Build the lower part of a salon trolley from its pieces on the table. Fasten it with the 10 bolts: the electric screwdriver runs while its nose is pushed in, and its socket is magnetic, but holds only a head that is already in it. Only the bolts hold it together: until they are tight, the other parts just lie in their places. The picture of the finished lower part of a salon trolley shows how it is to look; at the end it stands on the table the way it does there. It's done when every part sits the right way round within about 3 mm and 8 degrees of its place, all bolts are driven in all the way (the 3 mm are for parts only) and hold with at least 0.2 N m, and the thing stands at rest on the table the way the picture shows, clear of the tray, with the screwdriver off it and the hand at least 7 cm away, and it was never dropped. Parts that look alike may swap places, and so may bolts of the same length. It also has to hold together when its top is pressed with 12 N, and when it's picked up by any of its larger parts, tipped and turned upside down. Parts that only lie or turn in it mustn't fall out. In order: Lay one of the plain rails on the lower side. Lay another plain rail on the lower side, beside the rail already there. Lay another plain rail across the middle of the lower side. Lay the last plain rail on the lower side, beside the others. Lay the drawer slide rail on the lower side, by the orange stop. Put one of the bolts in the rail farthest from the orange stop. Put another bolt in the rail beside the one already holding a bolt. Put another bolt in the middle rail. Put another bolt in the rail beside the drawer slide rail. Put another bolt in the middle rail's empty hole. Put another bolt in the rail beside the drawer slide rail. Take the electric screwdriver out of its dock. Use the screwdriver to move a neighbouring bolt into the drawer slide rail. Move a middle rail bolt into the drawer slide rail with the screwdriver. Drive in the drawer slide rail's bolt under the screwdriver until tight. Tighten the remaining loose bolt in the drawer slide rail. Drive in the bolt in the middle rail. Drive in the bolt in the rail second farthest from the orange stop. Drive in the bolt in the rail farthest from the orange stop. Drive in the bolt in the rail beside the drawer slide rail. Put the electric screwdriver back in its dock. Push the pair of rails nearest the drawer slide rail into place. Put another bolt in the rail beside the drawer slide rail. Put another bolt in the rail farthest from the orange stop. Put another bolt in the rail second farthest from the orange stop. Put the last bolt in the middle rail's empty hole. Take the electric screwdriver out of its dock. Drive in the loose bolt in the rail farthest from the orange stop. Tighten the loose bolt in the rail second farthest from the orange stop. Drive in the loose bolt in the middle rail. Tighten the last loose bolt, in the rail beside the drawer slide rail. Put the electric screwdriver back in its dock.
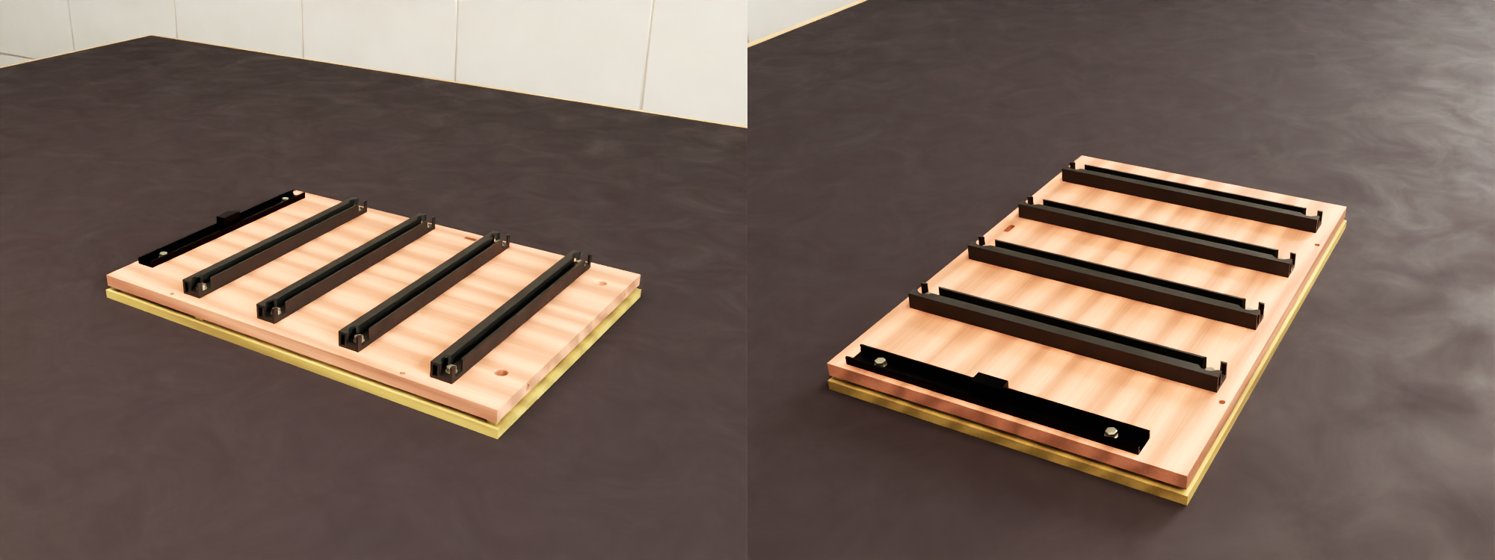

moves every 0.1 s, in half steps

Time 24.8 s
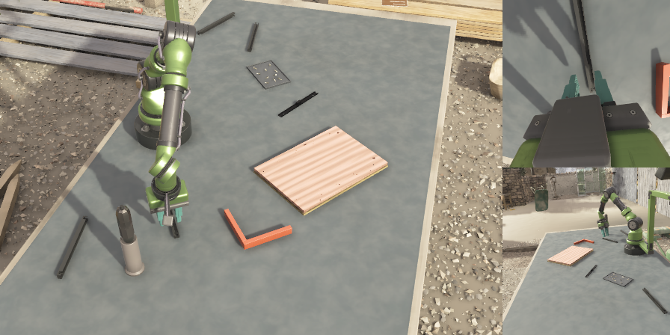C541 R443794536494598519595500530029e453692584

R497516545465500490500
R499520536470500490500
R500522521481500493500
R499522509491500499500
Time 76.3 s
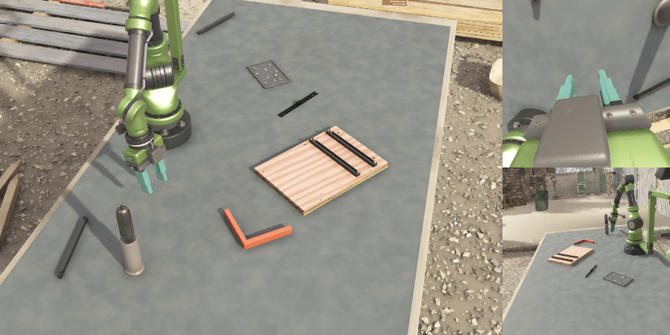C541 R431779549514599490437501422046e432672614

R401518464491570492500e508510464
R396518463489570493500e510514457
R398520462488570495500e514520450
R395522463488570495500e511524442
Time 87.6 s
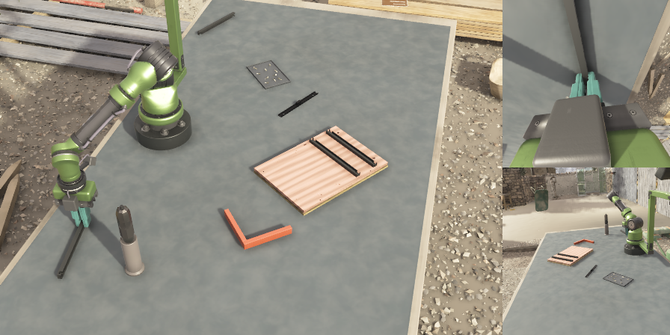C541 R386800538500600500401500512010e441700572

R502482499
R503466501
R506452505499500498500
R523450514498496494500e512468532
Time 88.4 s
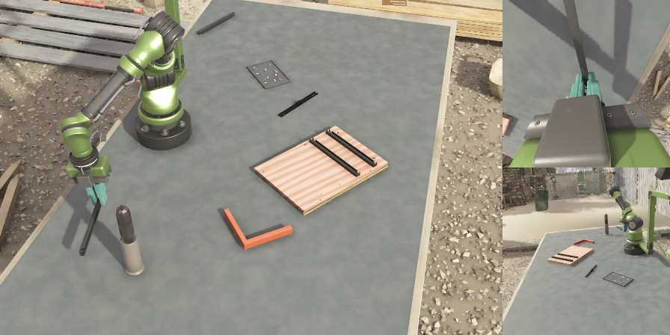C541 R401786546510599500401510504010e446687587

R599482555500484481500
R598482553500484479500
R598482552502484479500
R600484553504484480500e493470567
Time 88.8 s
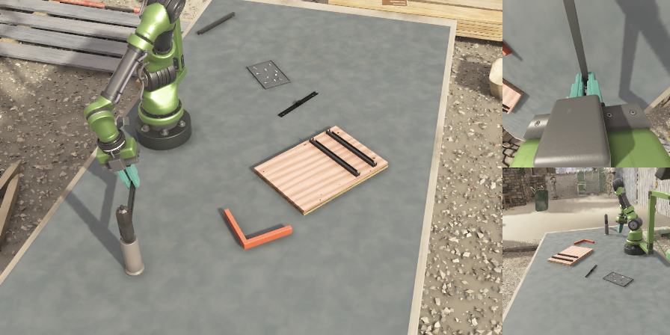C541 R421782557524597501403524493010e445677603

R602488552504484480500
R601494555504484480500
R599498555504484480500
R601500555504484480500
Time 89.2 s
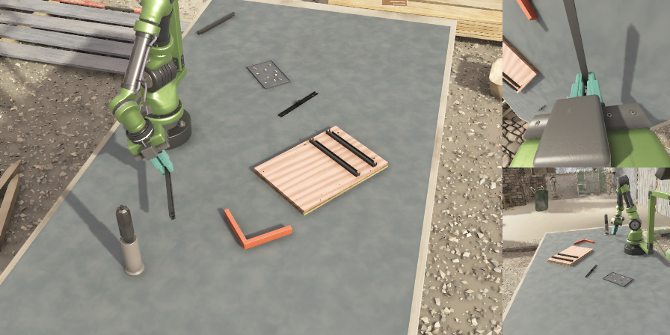C541 R442781569537593508409538483010e441672615

R602498552504484480500
R599496551504484480500
R596496552504484480500
R594496555507486481500
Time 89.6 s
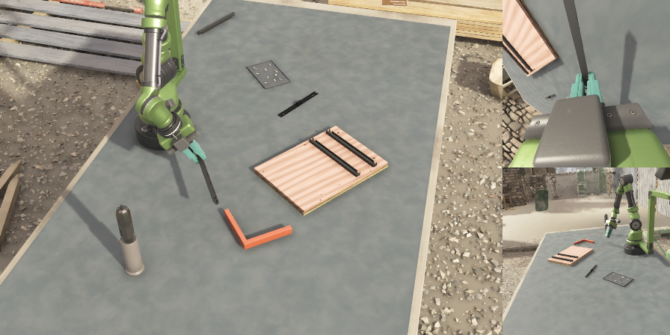C541 R463780580548586516418551474010e438671621

R595496557507486481500
R596498554507484481500
R596500554507484481500
R597504556509484481500
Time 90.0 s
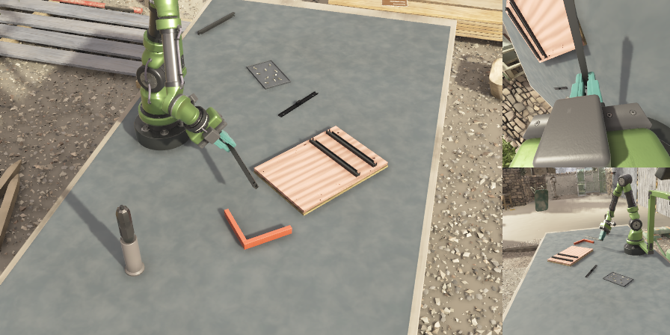C541 R483780592556579526428562468010e442671622

R597508558509484481500
R597510558509486481500e568520496
R595510558509486482500
R595510557509484482500
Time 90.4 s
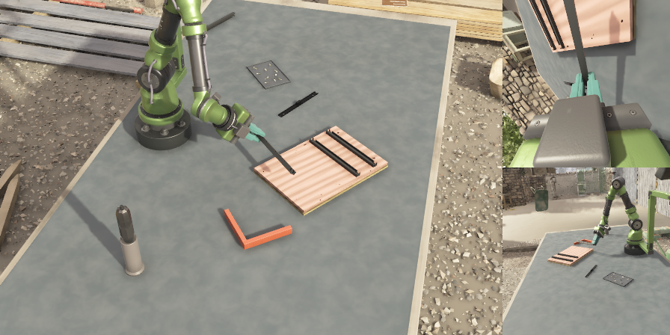C541 R501782604562570536439572466010e455675621

R592510555511484482500
R581516546510488484500
R564522537509490487500
R543532522
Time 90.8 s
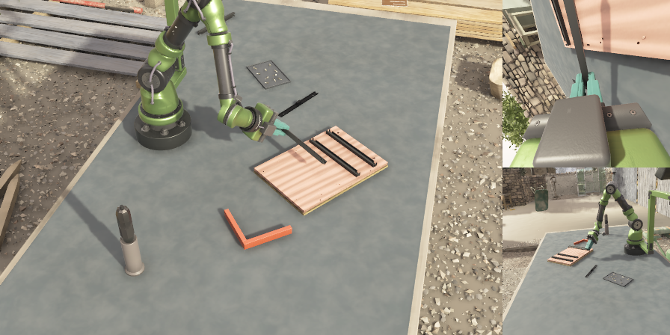C541 R520785616564559549452581465010e468682620

R521540508503498495500
R509540501
R503534497
R501522497
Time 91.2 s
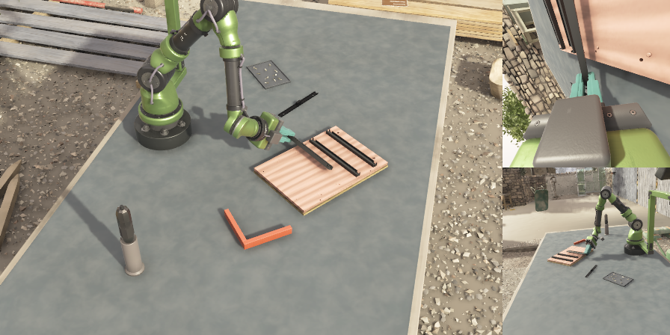C541 R523792617565557550454582466010e477689617

R499512498
R500506500
hold
hold
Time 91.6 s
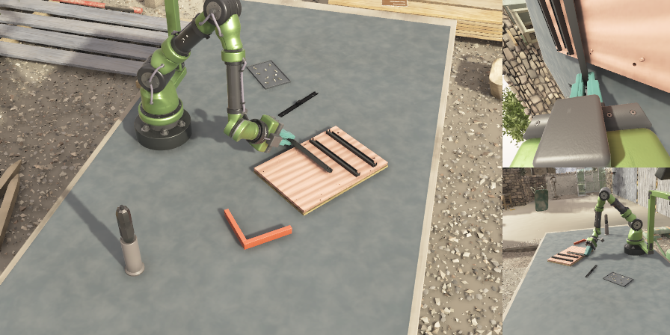C541 R523795617565557550454582466010e478690616

hold
hold
R500500500500500500516
hold
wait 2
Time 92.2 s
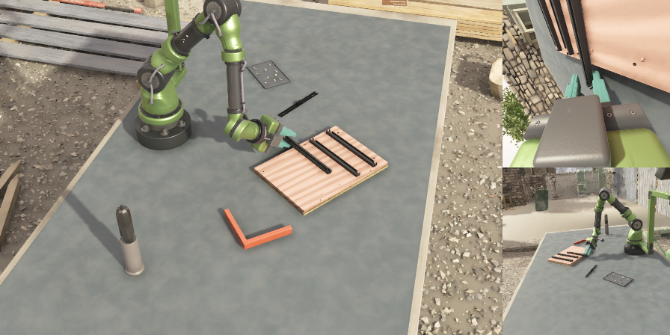C541 R523795617565557550454582466026e478690616

R499498498
R497496497
R492494494
R487490491
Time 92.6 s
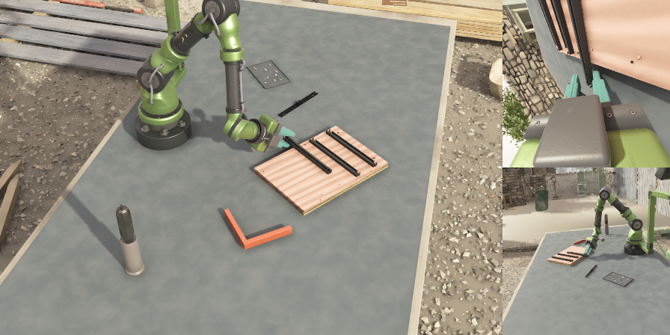C541 R522794616565557550454582466026e477689616

R486488488497500503500
R491488486490500514500
R500488487481498527505
R510490486469498543500
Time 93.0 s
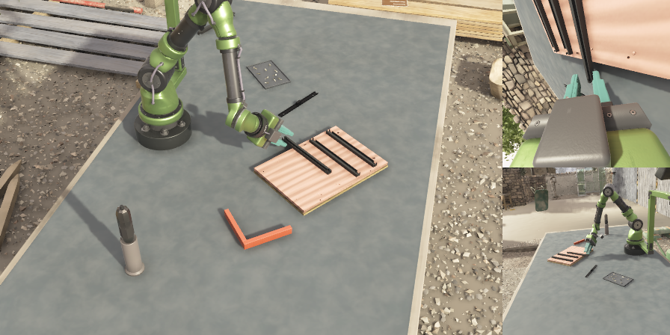C541 R520791613556570544444571458026e472684621

R519492486462500552500
R524492482456502555500e494490588
R524492482456502555497
R522492483460502552500
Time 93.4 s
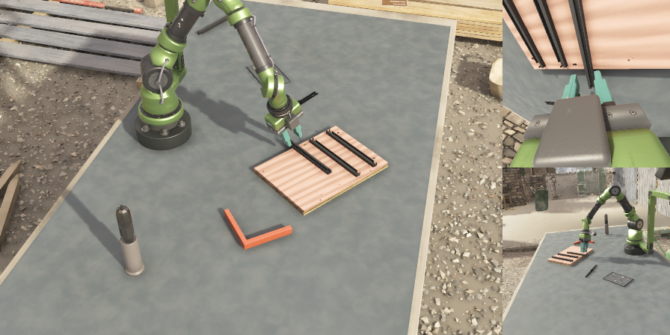C541 R525790610522596518424528442031e470682638

R518492484462502547500
R511494488471502534507
R506498494483502520500
R501502497495500510500
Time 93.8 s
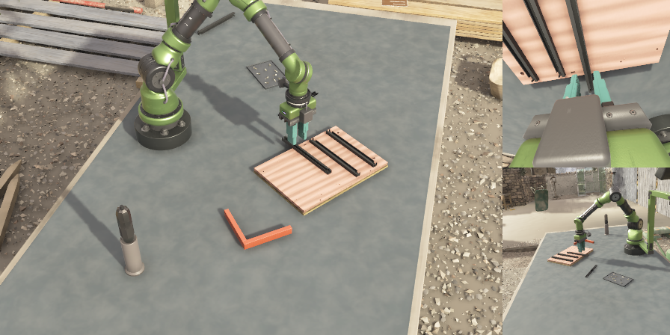C541 R527789608500600500420501440028e477689650

hold
R500502500500500500500
hold
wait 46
R501500497
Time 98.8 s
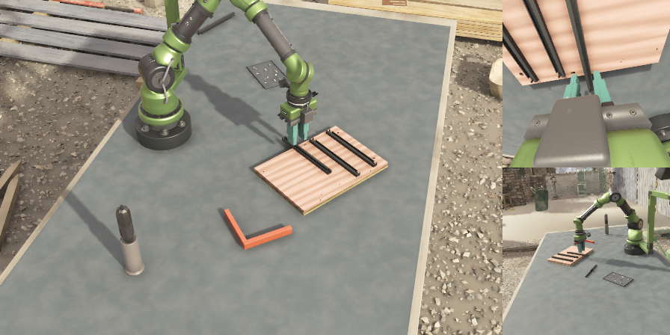C541 R527789608500600500420500440028e477689650

R504504492500498500500
R507510487
R510516484500498500500
R510520484500498500500e522518495
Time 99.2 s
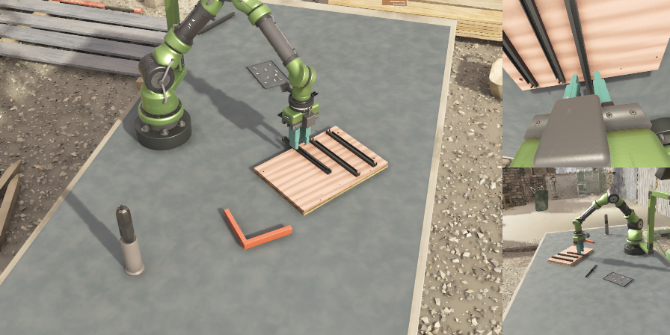C541 R529791605500600500421500438028e480691649

R506524492500498500500
R501522496
R500516500
R500510500
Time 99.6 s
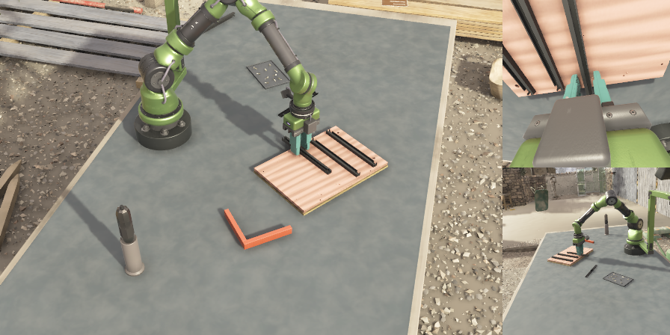C541 R529795604500600500422500438028e483694648

hold
hold
R500500500500500500472
hold
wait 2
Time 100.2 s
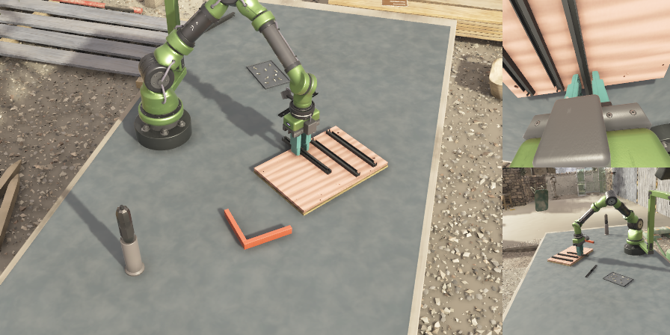C541 R529796604500600500422500438017e483694648

hold
hold
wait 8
R500492500
R499484498
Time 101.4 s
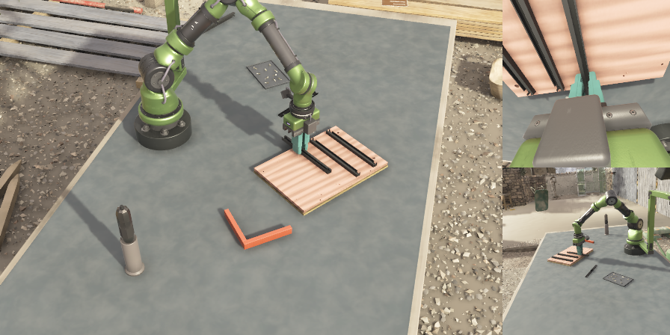C541 R529795604500600500422500438014e483694648

R501474497500506500500
R503466497500518500500
R508472493500536500500
R510484486500554500500
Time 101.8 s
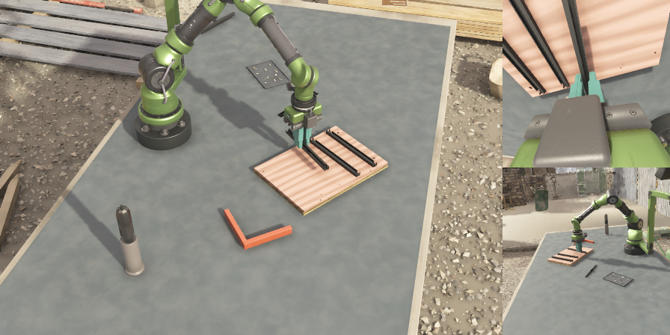C541 R531789603500600500411500454014e481692649

R509494482500566500500
R511498482500572500500e524530516
R511502482500574500500
R511502482500576500500
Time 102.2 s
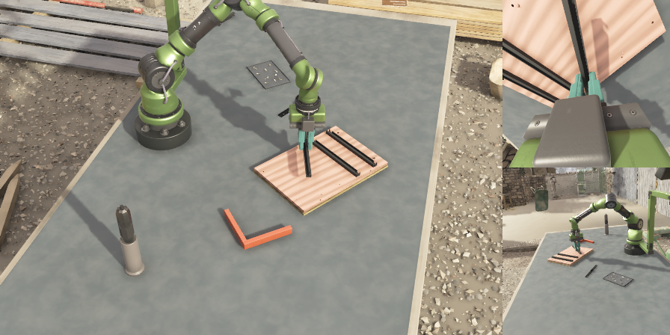C541 R533789599500600501400499505014e485698652

R511502480500576500500
R512502479500576500500
R512502479499576498500
R511502482499576498500e523538507
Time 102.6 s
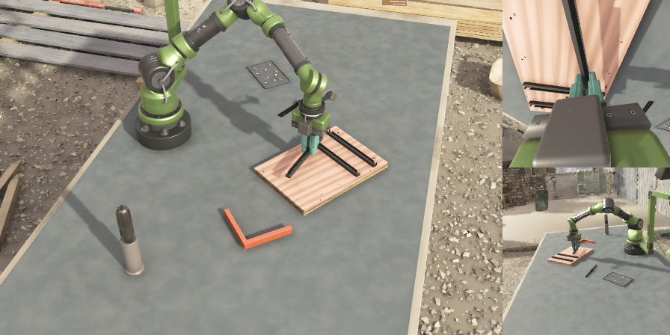C541 R535789595500600501418500558014e490705653

R511502482500576500500
R513502481500576500500
R511502480500576500500
R509502482500574500500
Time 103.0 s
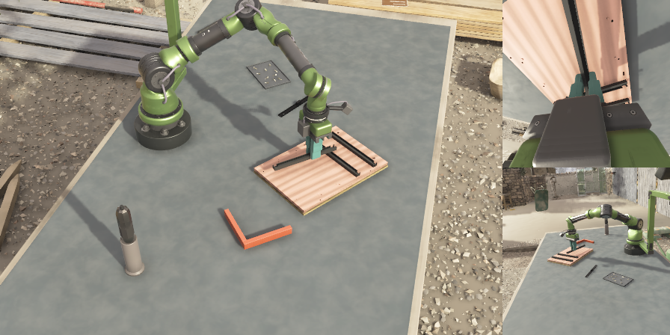C541 R538789591500600501462499592014e495713654

R511502482500574500500
R512502479500576500500e520542496
R512502479500576500500
R511502482500576500500
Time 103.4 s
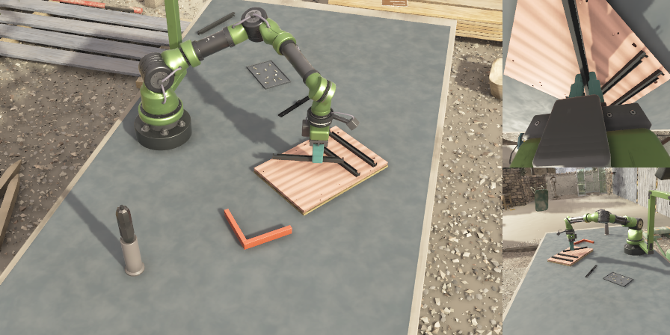C541 R541790587500600501516499599014e499721652

R514500483500576500500
R513502481500576500500
R511504482500572500500
R510506484499566498500
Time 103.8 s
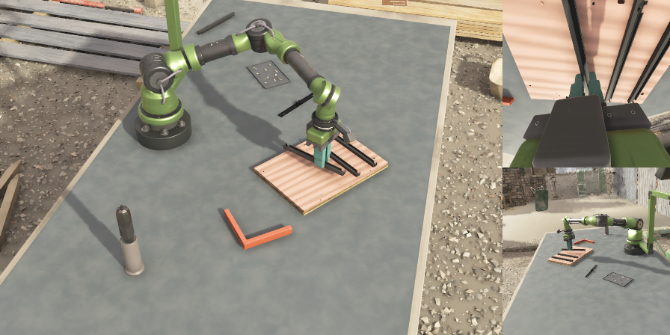C541 R543790584500600501560499580014e502728649

R507512489498548501500e509534495
R504518492500532500500
R503516495500516500500
R502510499
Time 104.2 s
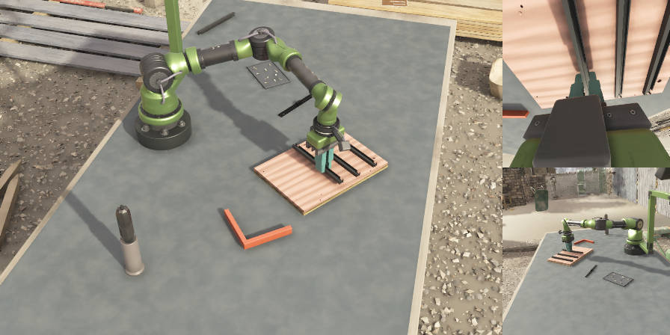C541 R544793582501600501579499561014e503734648

R500506500
hold
hold
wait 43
R500502500
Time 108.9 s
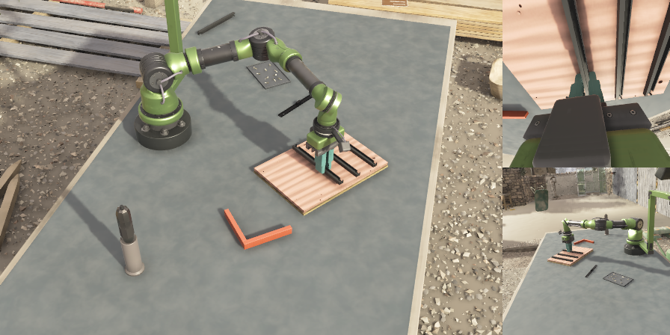C541 R544794582500600500579499561014e503734648

R499504498500502500500
R499508498
hold
R502504499
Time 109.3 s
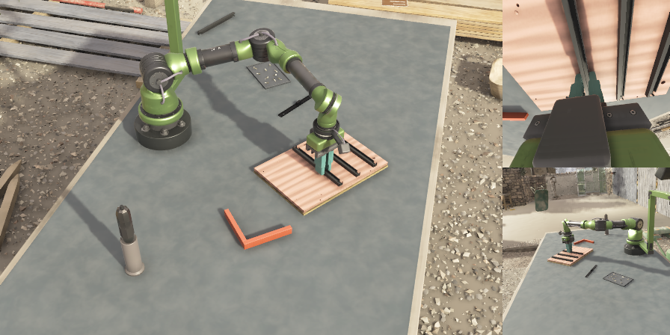C541 R544795582500600500580499561014e503735648

R503502501
R501502502
R499502503
R498500501
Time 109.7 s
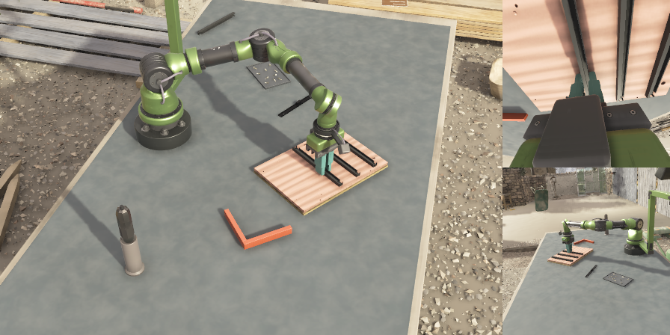C541 R544795582501600500580499561014e503735648

R497500499
R497500497
R501502496
hold
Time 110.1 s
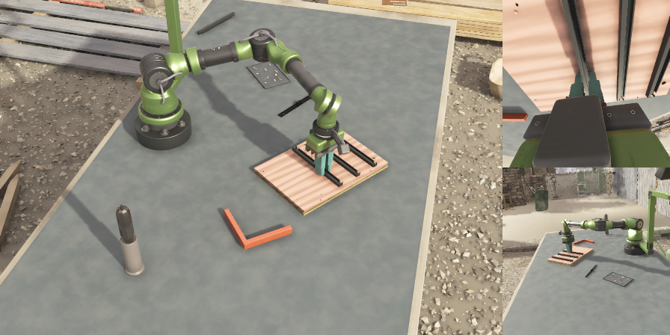C541 R544795582501600501579499561014e503735648

R502502499
hold
R501504502
hold
R500504500
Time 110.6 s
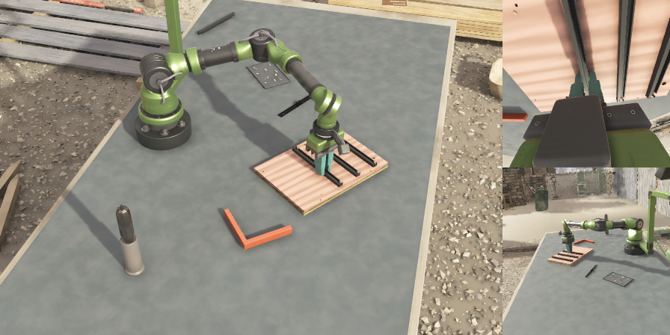C541 R544796582501600500579499561014e503735648

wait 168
R499502498500500500515
hold
hold
hold
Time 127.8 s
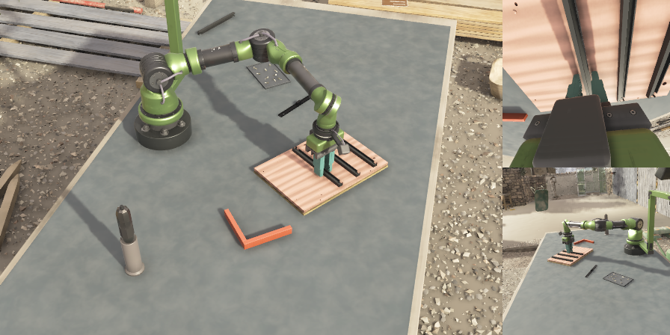C541 R544796582501600500579499561028e503735648

R500502500
hold
R500496500
R500486500
R499474504
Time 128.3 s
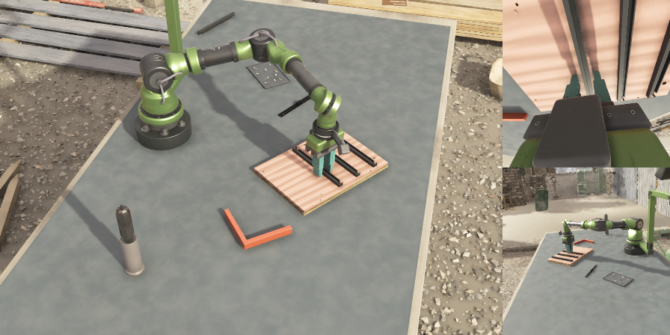C541 R544795582501600500579499561029e503735648

R500460513501494502500
R496456528501482502518
R491462557501466502500
R484474583501450504500
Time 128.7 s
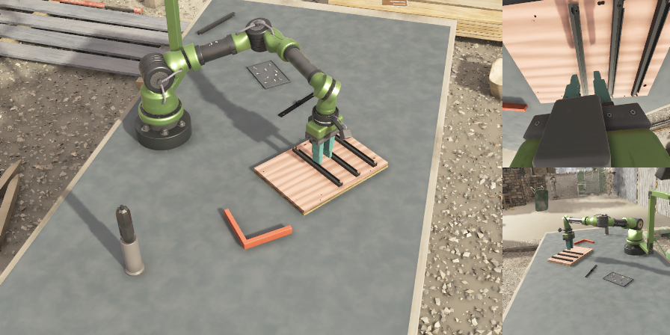C541 R543787588500600500571500571029e500728653

R480484598502440506500e463466576
R478488605500436506500
R477488608500434506500
R478488599498436507500
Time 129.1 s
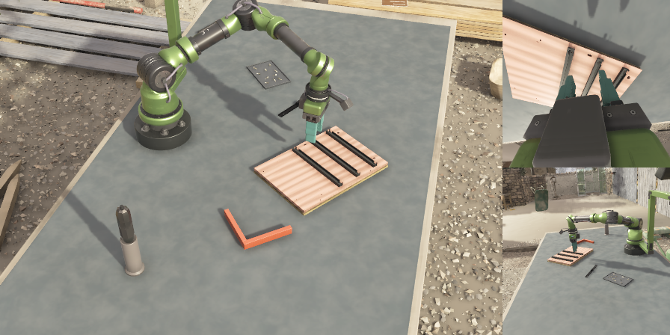C541 R538784610496600499532502595047e491720670

R482490583498446507500
R484492572499454504500
R484494564499458504500e447426506
R487492565499460504500e437378465
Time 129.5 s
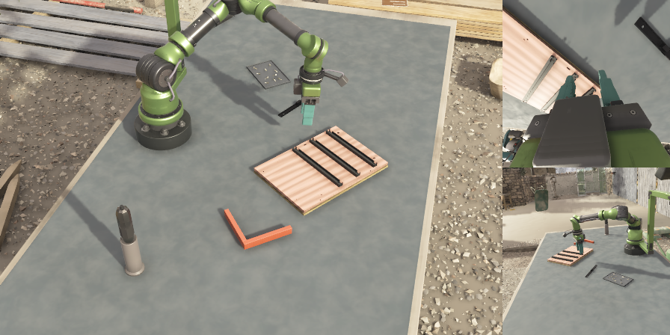C541 R534782625493600496496504600047e480710678

R492488569499458503500e437380446
R491488572497456503500e447412449
R484490583497446503500e448430455
R475490596497438503500e450440459
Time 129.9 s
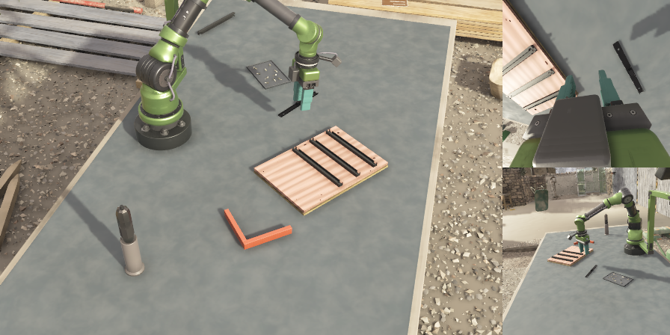C541 R531780641493599491462505592047e468690668

R468494600496432501500
R461498598494432502500
R457500597494432502500
R455498598494432502500
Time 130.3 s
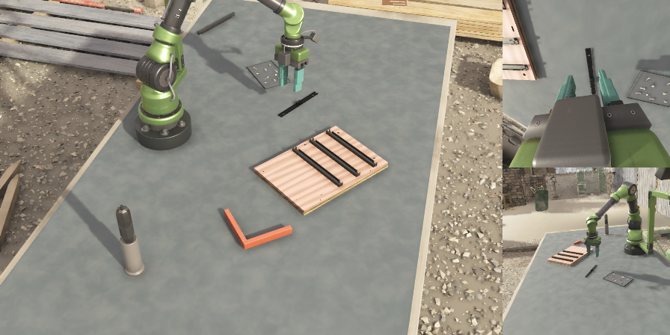C541 R524779659497599486426508567047e458681662

R457498597494430502500
R457500597496430499500e487488485
R455500600496432499500e494492487
R456498602496432499500e498498494
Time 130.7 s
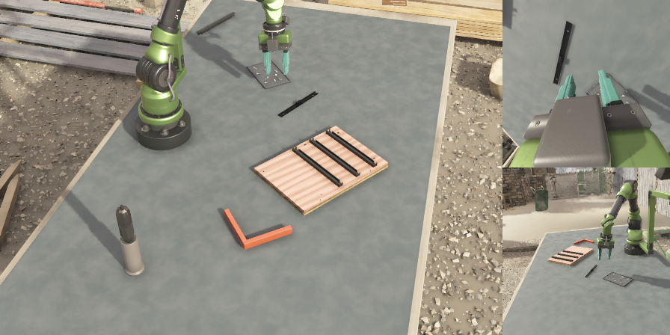C541 R513779682507598482402510516047e455679659

R455500604495430497500e503502501
R455502604497430497500e508506506
R457504603497432497500e514510510
R457504603497430497500e521514512
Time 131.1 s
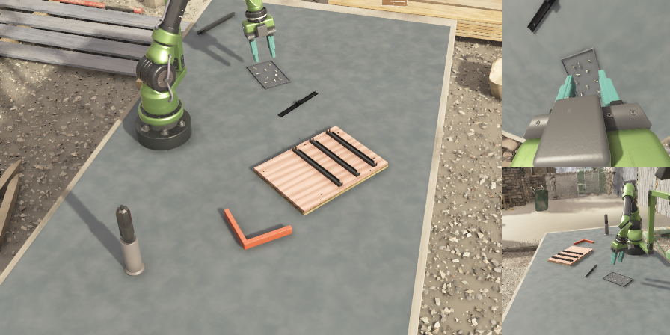C541 R505779702517597484405512471047e456680660

R454502602496430495500e523518514
R452500603498430494500e526520517
R447502600501432496500e529524518
R444504597501432496500e526526523
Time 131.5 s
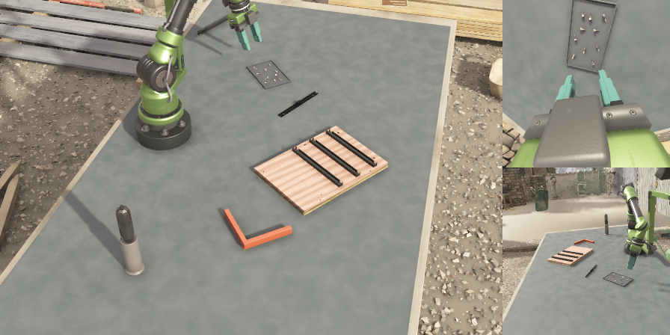C541 R494779726527596495437514423047e462684664

R438508592501432496500e523528526
R432510590501432496500e522530531
R429508589503434495500e520532531
R428508587503434495500e523538533
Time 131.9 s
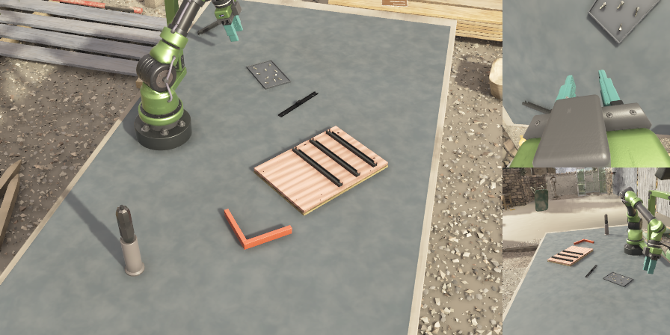C541 R480781745529595510482515403047e466691671

R428510587505432494500e526548536
R428512587505432496500e525554540
R428514587505434496500e526562542
R428514587505434496500e519568547
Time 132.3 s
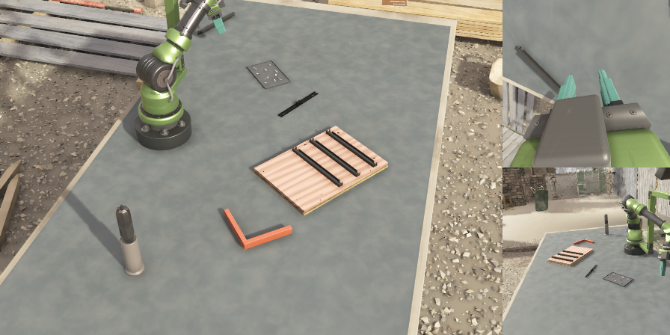C541 R464784764523594526531518407047e472702679

R428514585505434496500e515572548
R430516578506438498500e508576546
R444522561504450499500
R461528543504464499500e497550530
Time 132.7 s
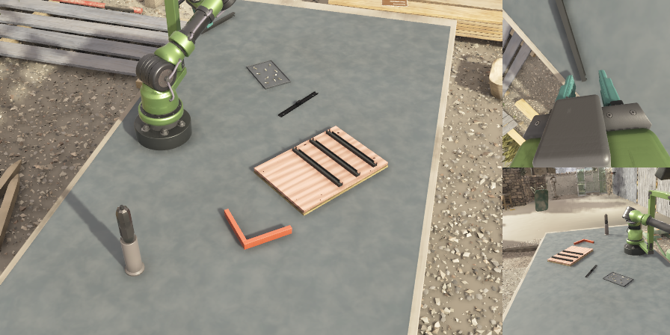C541 R450787780511593536568519430047e473716689

R480528523502480499500
R492522509
R501510502
R502504499
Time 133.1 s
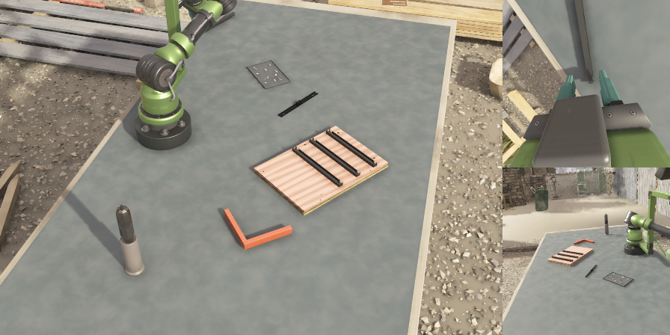C541 R447791783508592538575520436047e472721692

hold
hold
R500500500
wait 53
R500502500501500502482
